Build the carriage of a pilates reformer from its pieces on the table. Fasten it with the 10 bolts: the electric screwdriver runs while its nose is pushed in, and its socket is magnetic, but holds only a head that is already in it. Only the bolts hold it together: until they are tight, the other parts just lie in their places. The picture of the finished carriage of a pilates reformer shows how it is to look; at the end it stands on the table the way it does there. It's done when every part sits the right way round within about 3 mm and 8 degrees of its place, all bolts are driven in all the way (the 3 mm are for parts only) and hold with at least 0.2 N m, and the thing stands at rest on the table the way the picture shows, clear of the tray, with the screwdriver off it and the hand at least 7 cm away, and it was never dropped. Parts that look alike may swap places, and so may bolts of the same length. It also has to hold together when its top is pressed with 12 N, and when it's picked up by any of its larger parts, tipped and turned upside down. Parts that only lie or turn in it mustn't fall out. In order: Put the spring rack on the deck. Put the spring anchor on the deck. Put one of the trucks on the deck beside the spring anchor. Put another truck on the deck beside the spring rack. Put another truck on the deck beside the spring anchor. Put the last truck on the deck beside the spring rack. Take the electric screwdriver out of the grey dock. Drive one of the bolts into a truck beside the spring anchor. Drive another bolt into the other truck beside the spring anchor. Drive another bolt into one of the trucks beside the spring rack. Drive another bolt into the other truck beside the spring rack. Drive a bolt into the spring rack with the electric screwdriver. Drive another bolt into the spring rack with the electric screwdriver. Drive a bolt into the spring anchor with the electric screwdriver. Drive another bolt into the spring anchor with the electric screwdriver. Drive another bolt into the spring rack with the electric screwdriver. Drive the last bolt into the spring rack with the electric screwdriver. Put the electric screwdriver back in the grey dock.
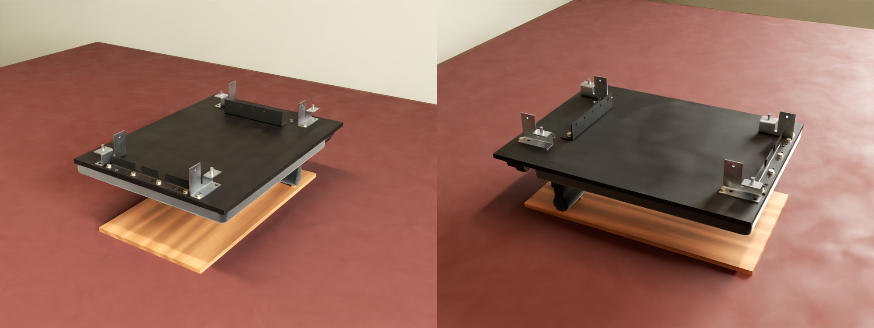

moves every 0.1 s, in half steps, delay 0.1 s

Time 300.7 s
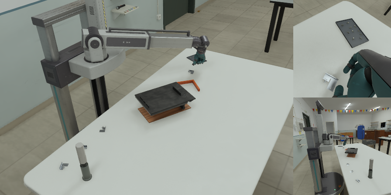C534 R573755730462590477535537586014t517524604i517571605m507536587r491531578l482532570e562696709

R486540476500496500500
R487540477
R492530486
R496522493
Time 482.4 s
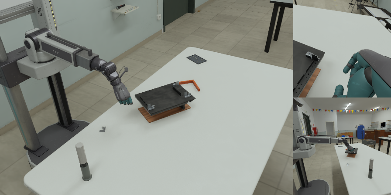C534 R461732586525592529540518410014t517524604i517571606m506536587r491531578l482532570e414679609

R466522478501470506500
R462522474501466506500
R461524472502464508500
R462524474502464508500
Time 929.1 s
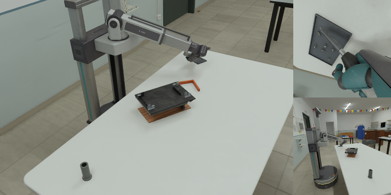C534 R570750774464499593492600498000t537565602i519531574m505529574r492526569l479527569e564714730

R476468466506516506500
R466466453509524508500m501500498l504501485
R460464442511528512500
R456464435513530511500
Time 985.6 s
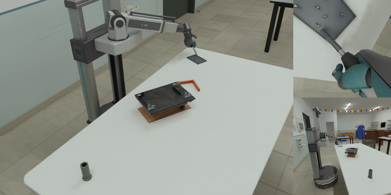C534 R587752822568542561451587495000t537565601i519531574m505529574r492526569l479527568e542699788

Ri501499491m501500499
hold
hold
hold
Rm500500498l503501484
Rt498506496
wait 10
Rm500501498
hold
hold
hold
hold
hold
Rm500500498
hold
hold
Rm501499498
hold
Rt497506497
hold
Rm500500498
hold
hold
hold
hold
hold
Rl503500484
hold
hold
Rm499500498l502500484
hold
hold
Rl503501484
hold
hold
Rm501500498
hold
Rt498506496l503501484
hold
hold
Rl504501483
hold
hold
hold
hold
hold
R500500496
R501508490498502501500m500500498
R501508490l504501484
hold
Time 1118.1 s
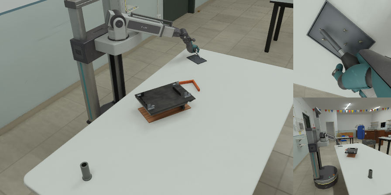C534 R592756805582532548471595487000t536565602i519531574m505529574r492526568l479527568e535705780

hold
hold
Rm501500497
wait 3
Rt498506496
hold
hold
Ri500499492
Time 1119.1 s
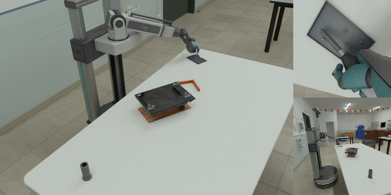C534 R592756805582532548471595487000t537566601i519531574m506529574r492526568l479527568e535705780

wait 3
R500496496501500502500
R501486490501502502500
R507474480502504503500
R513466458504508502500
R519464436506514503500
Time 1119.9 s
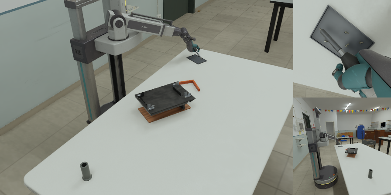C534 R593752802583532547470595489000t537566601i519531574m506529574r492526568l479527568e535703779

R518464416507518505500i501499492l504501484
R519462406509520504500
R516462400509520504500
R514466397510520506500m500499497
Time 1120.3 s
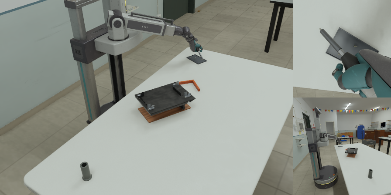C534 R597745784587531538468595499000t537566601i519531574m506529574r492526568l479527568e537697767

R508468394510522506500t497505497
R503468394512522505500
R499468394512522505500
R497468395509522504500
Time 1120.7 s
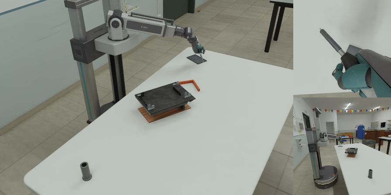C534 R598738761591531527465593512000t536565601i519531574m506529574r492526568l479527568e538691750

R495470395511522503500l503501485
R490472395511520503500m500500497
R487472397511520503500
R484472396511520503500
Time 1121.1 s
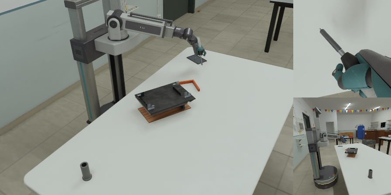C534 R597732739594530516467591525000t536565601i519531574m506529574r492526568l479527568e535686733

R482472397513520502500
R480474398513520502500r500501489
R476474398513522502500
R473474398513520502500
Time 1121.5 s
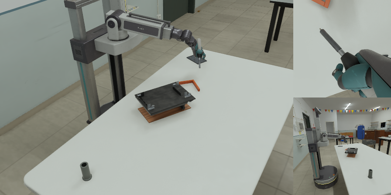C534 R593726717595530505470588538000t536565601i519531574m505529574r492526568l479527568e531682717

R469474398512520500500
R467476399512520500500
R461478400512520500500
R457478402513518499500
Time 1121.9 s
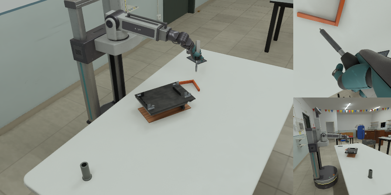C534 R586721695595529495477584549000t536565601i519531573m505529574r492526568l479527568e525679701

R455478401513518499500
R451478403513520499500t498505497
R449480407512520497500
R445480409512518497500i500499492
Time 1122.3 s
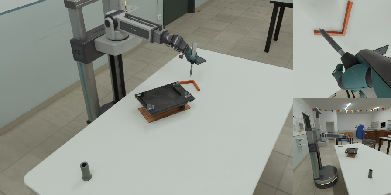C534 R575716674595529485486579560000t536566601i519531573m505529574r492526568l479527568e515676686

R444482410512518497500
R442484411512518497500
R438484413511518496500m500501497
R435484415511518496500
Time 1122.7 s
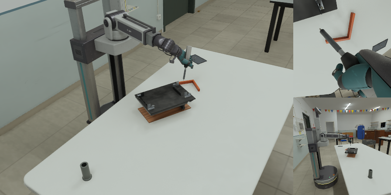C534 R563713655593527476496573568000t537566601i519532573m505529574r492526568l479527568e504675671

R433484416511518496500
R431486420511516496500
R427486422511516496500
R425486423510516494500m500500497
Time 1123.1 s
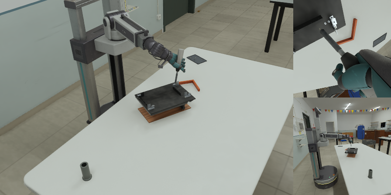C534 R548709637591526467508567574000t537566601i519532573m505529574r492526568l479527568e491674659

R423488427510516494500r501501489
R421490430510516494500
R417492432510518494500i501498492
R415494433510516494500m500499497
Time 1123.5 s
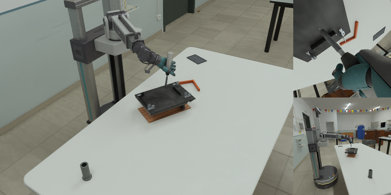C534 R530707622588523459520560577000t537566601i519532573m505529574r492526568l479527568e476674647

R413494437509516492500l502501485
R412494440509516492500
R410494444509516492500
R406496446509514492500r500501489
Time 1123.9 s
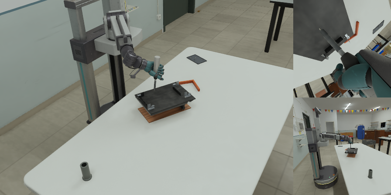C534 R511706608584521450533553578000t537566601i519531573m505529574r492526568l479527568e459675638

R406500453509514492500m500500498
R408502456508514493500l503501485
R416504463508514493500
R429506469506512494500
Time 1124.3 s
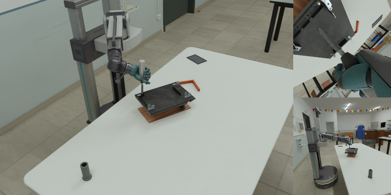C534 R490705598580518443544546577000t537566601i519531573m505529574r492526568l479527568e441677632

R449504479504510495500
R467502487503506498500
R487500494l503501485
hold
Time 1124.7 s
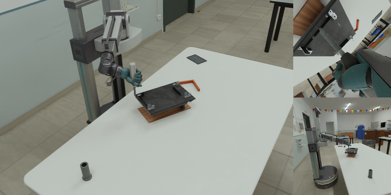C534 R480706594578516439550542576000t537566601i519531573m505529574r492526568l479527568e430680629

R503498501i500499492
hold
hold
Rt497506497
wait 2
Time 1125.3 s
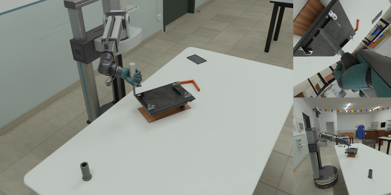C534 R479706594578517439550542576000t537566601i519531573m505529574r492526568l479527568e429680629

Rm501500498
hold
R503498501503500501500
Rl504501485
hold
R502500499
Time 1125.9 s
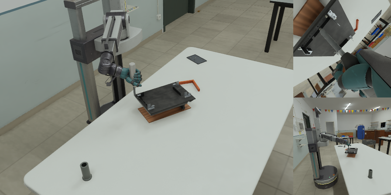C534 R480706594578517439550541576000t536565602i519532573m506529574r492526568l480527568e429680629

Rl503501485
hold
Rm500499497
hold
Ri501498493
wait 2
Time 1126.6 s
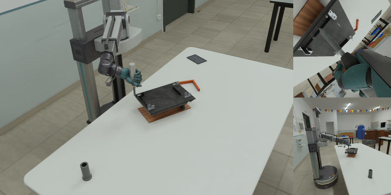C534 R480706594578517439550541576000t536565602i519531573m506529574r492526568l479527568e429680629

hold
Rm499500498
Rt498505497
hold
hold
hold
hold
Rm501500497
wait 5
Ri500499492r500501490
hold
hold
hold
hold
Rl502501486
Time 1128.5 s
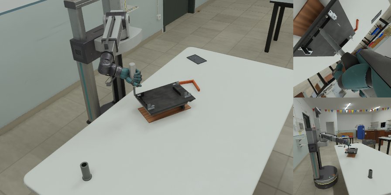C534 R480706594578517439550541576000t537565602i519531573m506529574r492526568l479527568e429680629

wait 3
Rl503501485
Rt498506497
hold
hold
Rl503501485
hold
Rm500501498
hold
Ri501498493
hold
Rt497506496
Rl504501485
Rm500500497
hold
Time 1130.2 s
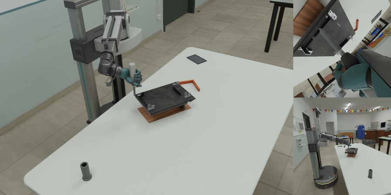C534 R480706594578517439550541576000t537565602i519531574m506529574r492526568l480527568e429680629

Rm500499497l503501485
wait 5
Rt498505497
hold
hold
Ri500499493
hold
hold
hold
Rm500500498
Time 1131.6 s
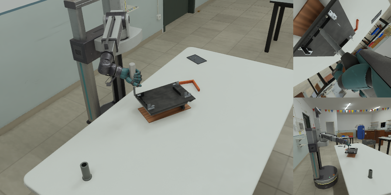C534 R480706594578517439550541576000t537565601i519531574m505529574r492526568l479527568e429680629

hold
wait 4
Rt497505498
Rl503501485
hold
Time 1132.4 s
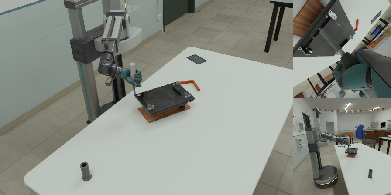C534 R480706594578517439550541576000t536565602i519531574m505529574r492526568l479527568e429680629

hold
hold
hold
hold
Rt497506496
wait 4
Rr501501490
hold
Rt498505497m500499497
hold
R508500502i501499492
R519500505
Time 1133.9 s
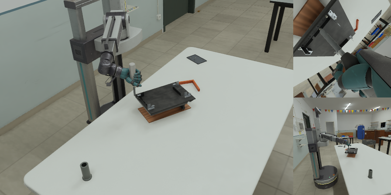C534 R480706594578517439550541576000t536565601i519531574m505529574r492526568l479527568e429680629

R532506507
R543514510500502504500r500501490
R539526508
R522534506501500502500
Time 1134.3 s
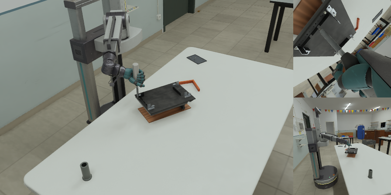C534 R485708595577517439551541576000t536565601i519531573m505528574r492526568l479527568e434681631

R506536503m500500497
R503528501
R502518499l502500485
hold
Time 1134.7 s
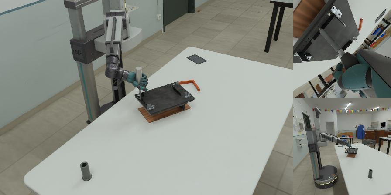C534 R488715596577517439551541576000t536565601i519531573m505529574r492526568l479527568e437687631

hold
Rm501500498l503501485
hold
hold
Ri501498493l503501485
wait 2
Rm500500497
